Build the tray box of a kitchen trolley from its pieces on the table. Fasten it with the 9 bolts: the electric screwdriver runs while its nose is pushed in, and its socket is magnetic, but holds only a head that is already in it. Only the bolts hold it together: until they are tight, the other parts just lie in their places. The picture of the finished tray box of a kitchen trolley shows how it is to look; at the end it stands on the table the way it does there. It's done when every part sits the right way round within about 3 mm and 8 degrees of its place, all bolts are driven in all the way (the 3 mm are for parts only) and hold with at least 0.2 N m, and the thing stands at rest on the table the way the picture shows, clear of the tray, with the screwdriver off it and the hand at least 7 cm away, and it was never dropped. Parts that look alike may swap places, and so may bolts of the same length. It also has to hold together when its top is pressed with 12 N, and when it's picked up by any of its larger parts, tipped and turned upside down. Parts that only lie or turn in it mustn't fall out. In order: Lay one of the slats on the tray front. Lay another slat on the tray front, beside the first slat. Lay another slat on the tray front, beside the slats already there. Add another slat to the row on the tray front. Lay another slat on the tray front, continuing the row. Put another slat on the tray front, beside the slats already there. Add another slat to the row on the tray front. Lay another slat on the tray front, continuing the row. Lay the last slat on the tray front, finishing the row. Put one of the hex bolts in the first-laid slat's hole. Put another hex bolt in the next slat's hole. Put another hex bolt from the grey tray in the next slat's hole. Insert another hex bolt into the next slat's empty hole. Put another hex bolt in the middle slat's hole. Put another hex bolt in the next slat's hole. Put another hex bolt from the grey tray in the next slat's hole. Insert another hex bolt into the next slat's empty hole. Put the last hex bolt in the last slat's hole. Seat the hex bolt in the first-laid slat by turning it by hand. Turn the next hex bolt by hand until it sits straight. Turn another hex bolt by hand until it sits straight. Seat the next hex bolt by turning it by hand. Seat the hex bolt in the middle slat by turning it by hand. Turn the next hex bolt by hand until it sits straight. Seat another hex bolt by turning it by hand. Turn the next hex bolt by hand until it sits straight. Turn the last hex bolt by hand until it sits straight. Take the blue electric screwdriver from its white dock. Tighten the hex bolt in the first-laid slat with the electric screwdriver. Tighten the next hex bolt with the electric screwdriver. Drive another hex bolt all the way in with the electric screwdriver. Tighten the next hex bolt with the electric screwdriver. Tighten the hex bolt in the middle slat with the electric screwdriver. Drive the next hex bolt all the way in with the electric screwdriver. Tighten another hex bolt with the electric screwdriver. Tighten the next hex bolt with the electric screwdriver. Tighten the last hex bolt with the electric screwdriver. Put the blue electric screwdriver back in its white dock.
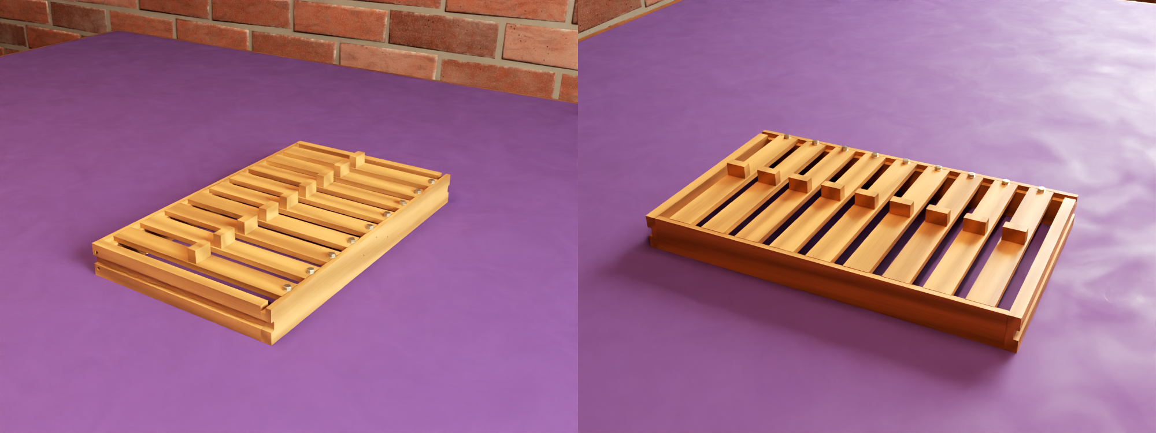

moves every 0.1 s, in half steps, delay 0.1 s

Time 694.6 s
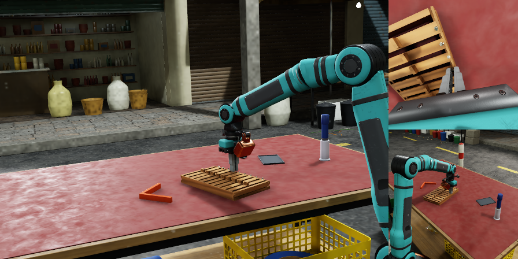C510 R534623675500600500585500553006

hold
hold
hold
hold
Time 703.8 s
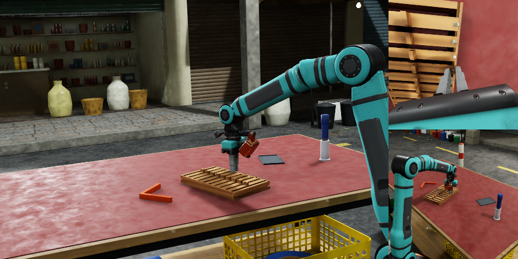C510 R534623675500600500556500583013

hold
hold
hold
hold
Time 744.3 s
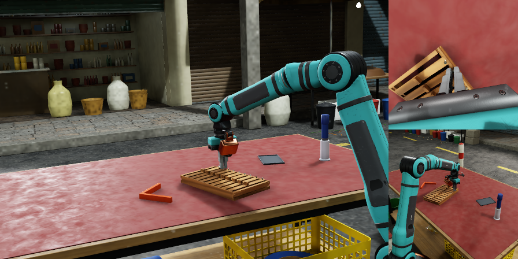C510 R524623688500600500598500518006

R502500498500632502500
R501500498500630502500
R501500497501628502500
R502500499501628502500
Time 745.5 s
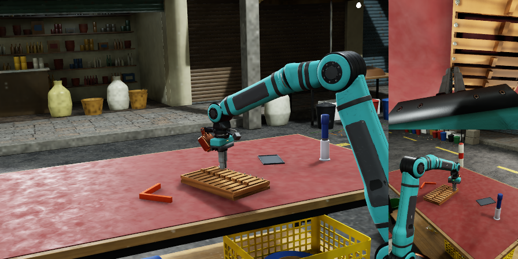C510 R524623687500600499434500425006

R501500498500634500500
R501500498500634500500
R502500498500634500500
R502500498500634500500
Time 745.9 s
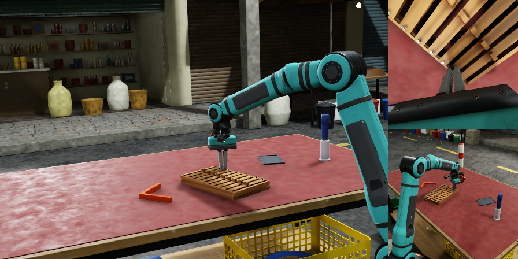C510 R524623687500600500400500499006

R502500498500634500500
R502500499498634501500
R502500499498634501500
R501500499499634501500
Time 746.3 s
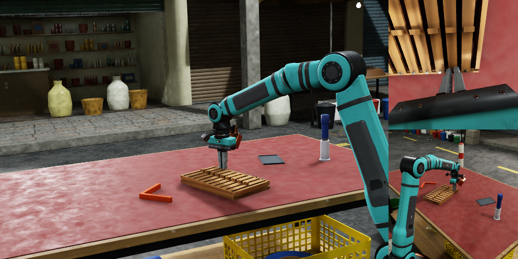C510 R524623687500600500432500573006

R501500498500634500500
R501500498500634500500
R502500498500634502500
R502500500500612502500
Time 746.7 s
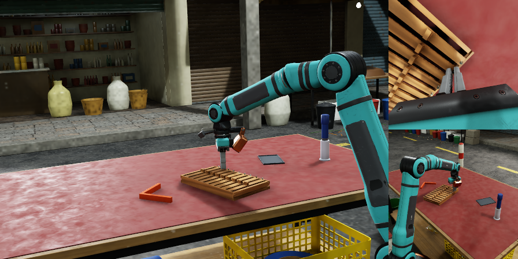C510 R524623687500600500499500600006

R502500499501568502500
R502500499500528500514
R502500499500506500507
hold
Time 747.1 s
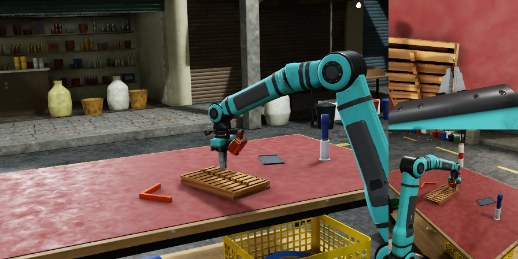C510 R524623687499600500556500583006

R502496499
hold
hold
hold
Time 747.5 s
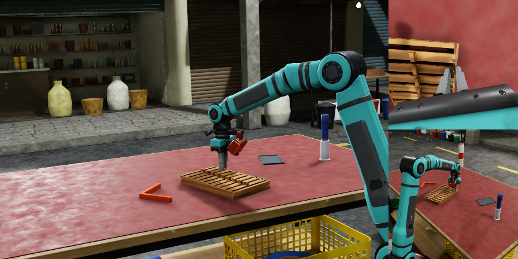C510 R524624687500600500557500582013

hold
hold
hold
hold
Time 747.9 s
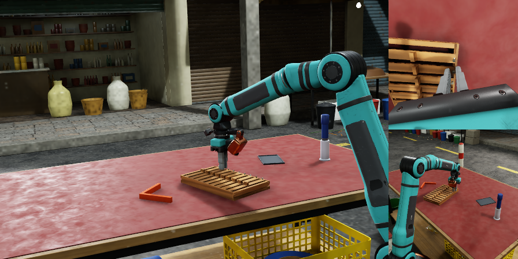C510 R524624687500600500557500582013

hold
hold
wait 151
R502494499
R502488499
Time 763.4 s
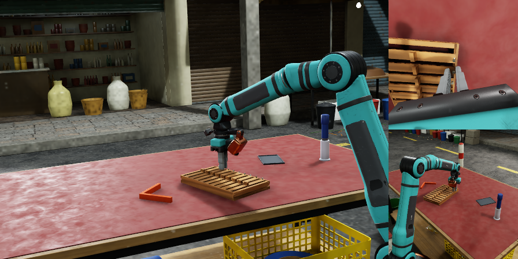C510 R524624687500600500557500582013

R502484499500484500500
R502482499500440500500
R501486502500400500500
R501490502501378502500
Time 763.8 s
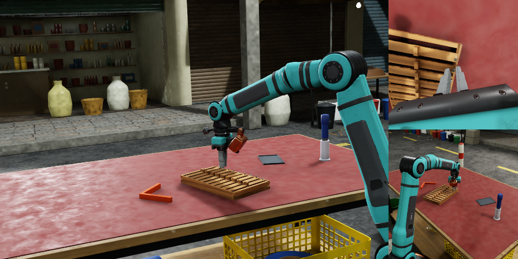C510 R524621687499600500539500592013

R501496502499374503500
R500498502498374504500
R500498502498374504500
R499496504496376505500
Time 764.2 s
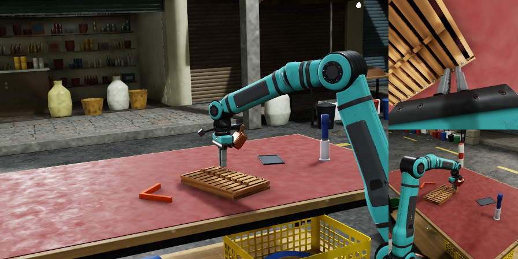C510 R523621688498600498462501593013

R498496504495376504500
R496496505493374505500
R498498504493370504500
R497498504490368503500
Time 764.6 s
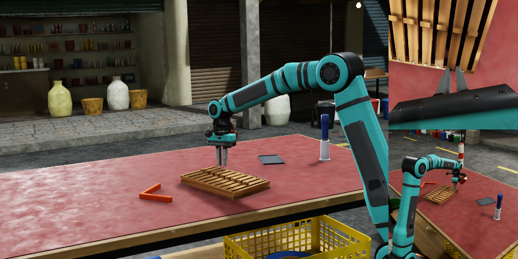C510 R523621689498600493408501539013

R497496505490368501500
R497496506490368499500
R495496505491368495500
R496498505492368493500
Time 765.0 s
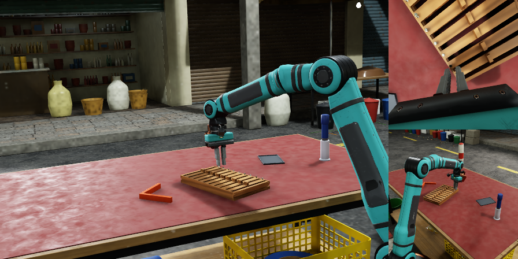C510 R522620690506599488409500459013

R497496505492370490500
R497496506492370490500
R496496505495370489500
R498496505498368490500
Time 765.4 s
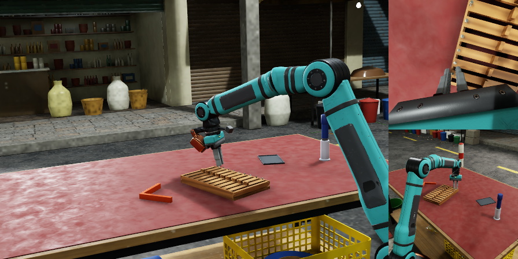C510 R521621691519598494468500405013

R497496507500368490500
R498496506502368492500
R497496506503368493500
R498496506505368493500
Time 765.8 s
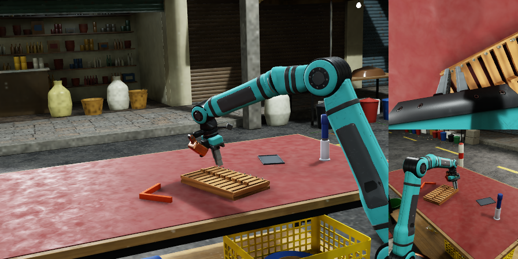C510 R520620692522597512548500412013

R498494503505370496500
R500496503506374497500
R501496502504378500500
R501498502504384499500
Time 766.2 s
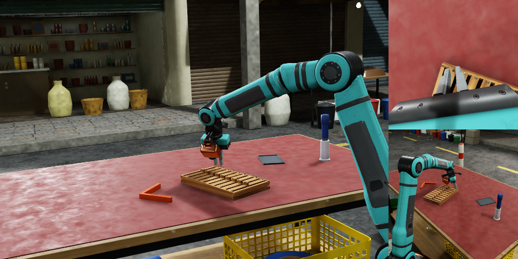C510 R520620693510596526594500465013

R500500502502392500500
R500504500502408500500
R502508498502440500500
R501510498
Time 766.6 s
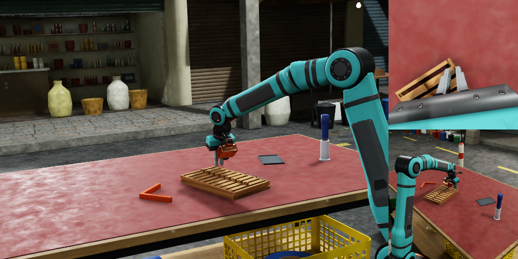C510 R519621693489595528593500537013

R501510498
hold
R503502499
R503498499500500500494
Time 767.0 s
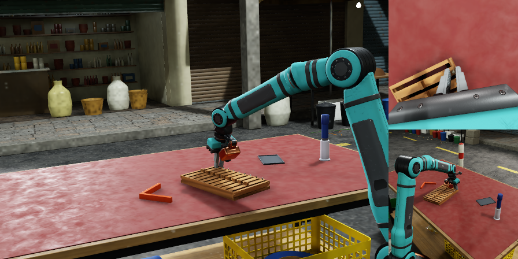C510 R519623693487595528590500543013

hold
hold
R502498501500500500497
hold
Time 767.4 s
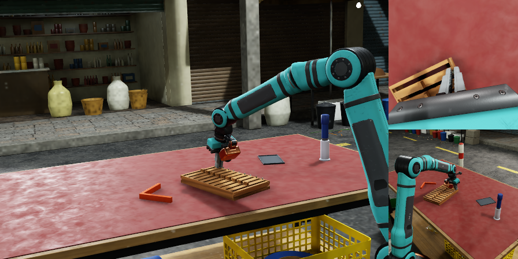C510 R519623693487595528590500543006

hold
R502498501498500499500
R502498501491498496500
R502498501484494492500
R499498502478492490500
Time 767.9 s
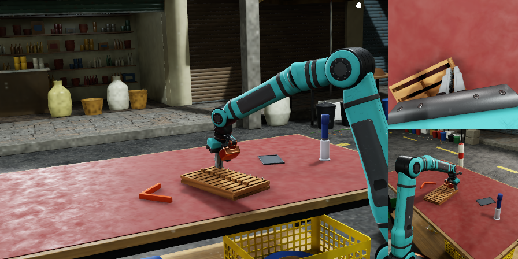C510 R519623693488596526590500543006

R499498502478492489500
R499498502479492489500
R499498502479492489500
R501498503479492489500
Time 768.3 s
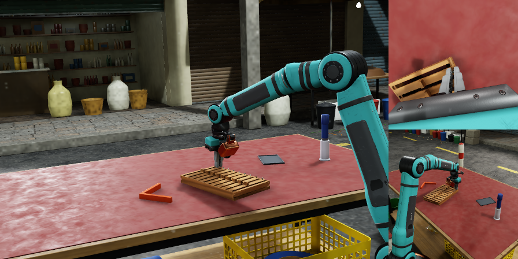C510 R519623694493599512588500547006

R502498501481492489500
R502498501488496493500
hold
R501498498498500499500
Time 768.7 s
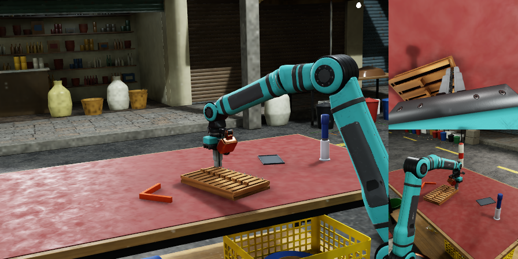C510 R519623694499600501586500552006

hold
hold
hold
hold
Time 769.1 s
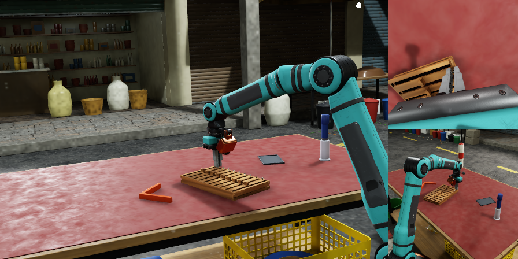C510 R519623694500600500586500552006

hold
hold
hold
R503498499
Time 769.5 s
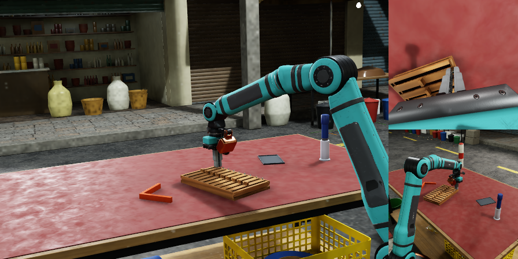C510 R519623694500600500586500552006

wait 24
R503498499
hold
hold
R503500499
R503502499500508500500
R504502498500544500500
R504502498503586499500
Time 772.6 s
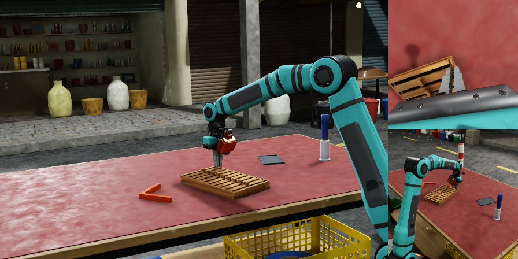C510 R519623694500600500586500551006

R503502499502618501500
R503500499502630501500
R502500498500634502500
R504500500500636500500
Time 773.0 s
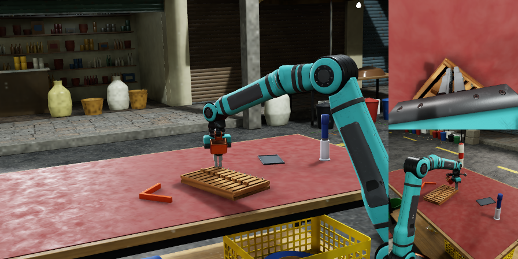C510 R519623694500600501600500502006

R504500499501636502500
R504500498501636502500
R503500497501636502500
R501500498500636500500
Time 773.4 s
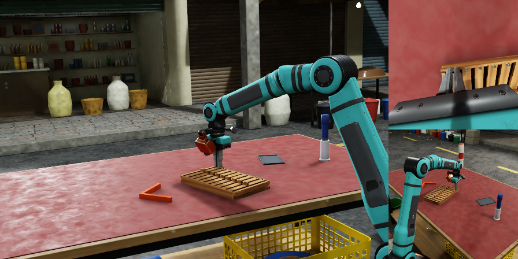C510 R519623694501600500560499420006

R501500498500634500500
R500500498502634500500
R502500498502634502500
R502500498502636502500
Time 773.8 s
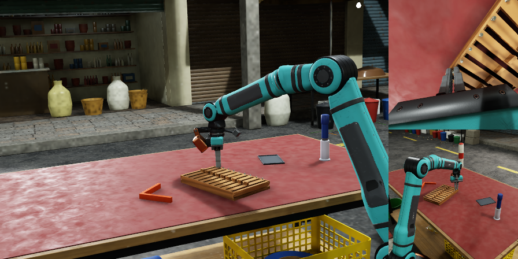C510 R519623693501600499481499402006

R502500499501636502500
R502500499500636500500
R500500500500634500500
R500500500502634501500
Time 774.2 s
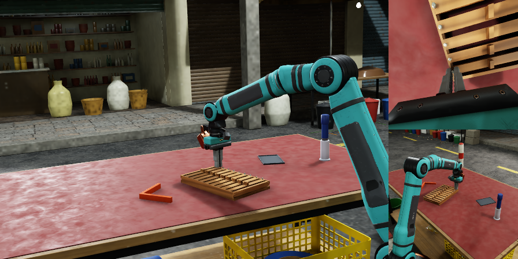C510 R519623693500600499414499449006

R500500500502636501500
R500500500502636500500
R500500500500634500500
R501500502500634500500
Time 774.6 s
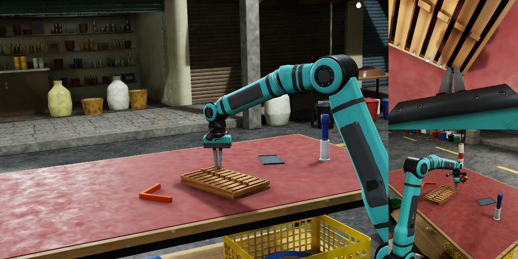C510 R519623693499600499405500530006

R501500502500632500500
R501500502500630500500
R502500501502628501500
R502500501502628501500
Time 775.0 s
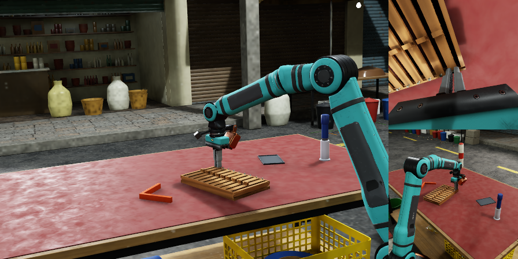C510 R519623694500600500457500590006

R502500500502628500500
R502500500500628500500
R502500500500600500500
R502500499500558500508
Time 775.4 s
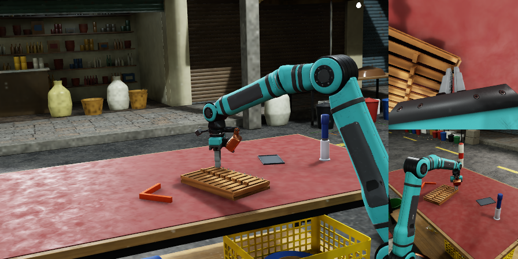C510 R519623694500600501535499594006

hold
hold
hold
hold
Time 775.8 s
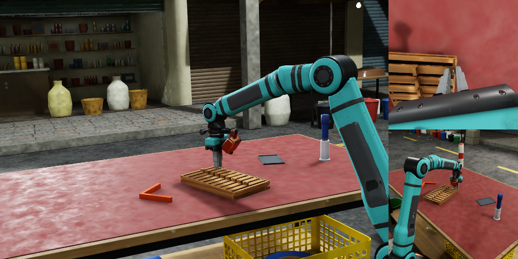C510 R519624694500600501558499582014

hold
hold
hold
hold
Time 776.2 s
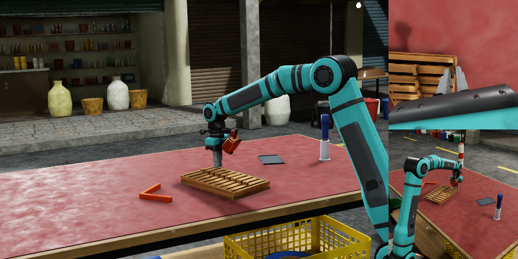C510 R519623694500600501557499582014

hold
hold
hold
hold
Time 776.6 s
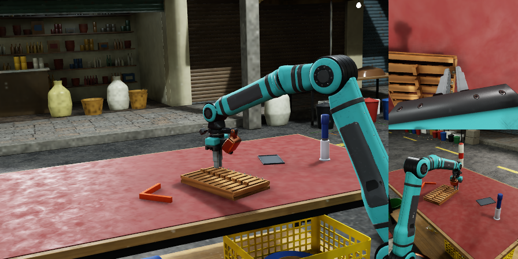C510 R519623694500600501557499582014

hold
hold
hold
hold
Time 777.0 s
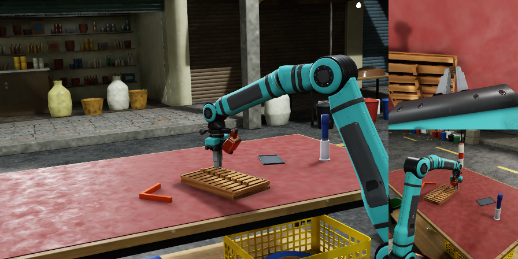C510 R519623694500600501557499582014

hold
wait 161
R504490499
R508476501501498502500
R522462507501494502500
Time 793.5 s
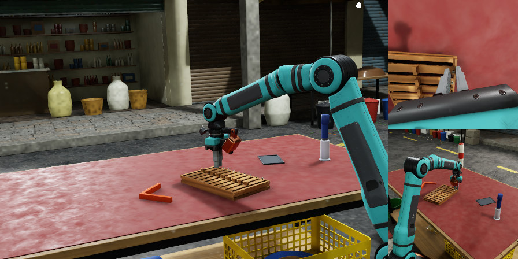C510 R519623694500600501557499582014

R546452514500486500500
R575450522498478501540
R597452528498472501540
R609454531500468500540
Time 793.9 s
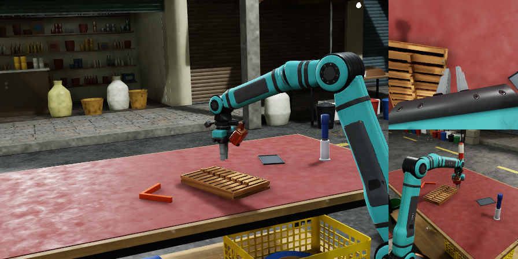C510 R528615697500600500549500587025

R615456534500466500537
R619456533499464498500
R621456533499464498500
R621454533501466497500
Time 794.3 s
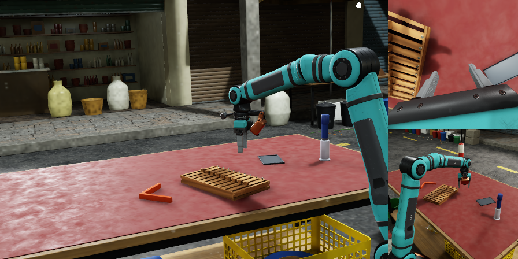C510 R548608703499600500529501596072

R621454533502466499500
R622454533500466500500
R621454533500464498500
R622454533500464498500
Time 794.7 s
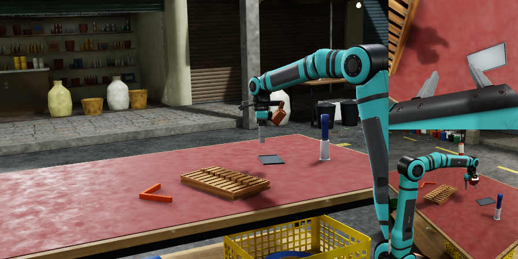C510 R570600709499600500508500600072

R620454532500464498500
R620454533500466498500
R618456534500466498500
R617456534500466498500
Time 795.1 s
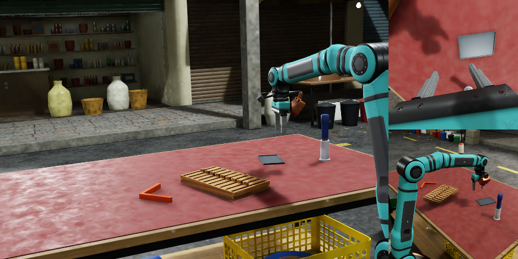C510 R591592715499600499485501599072

R616456533500466500500
R617454534500466498500
R620456533501464498500
R620456534501464498500
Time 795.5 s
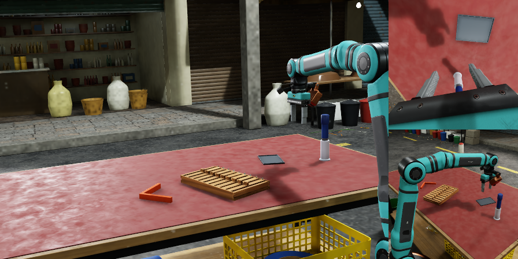C510 R612584722499600499464501593072

R619460532501464498500
R612472530501468498500
R602498527501470498500
R577528520500478500500
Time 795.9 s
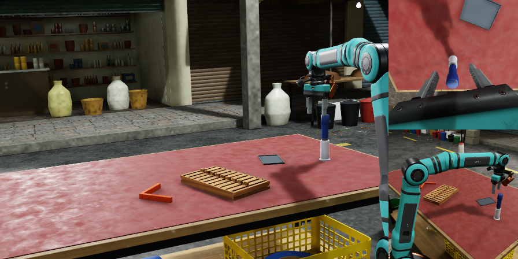C510 R633578728499600499445500583072

R544560511500486500500
R516572502
R501564498
R500542497
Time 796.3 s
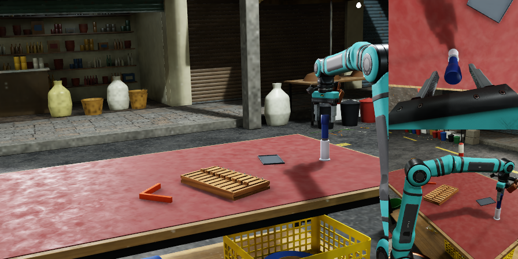C510 R641589730499600499438500578072

R500520497
hold
hold
hold
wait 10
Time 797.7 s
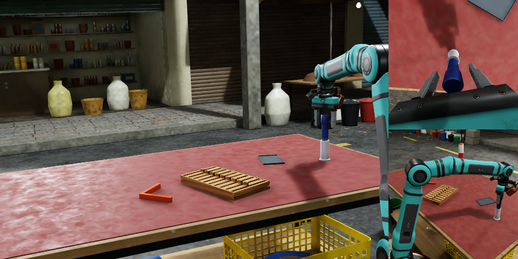C510 R641593730499600499438500579072

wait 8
R500504497
R498512496
R498516496
R498512499
R498506499
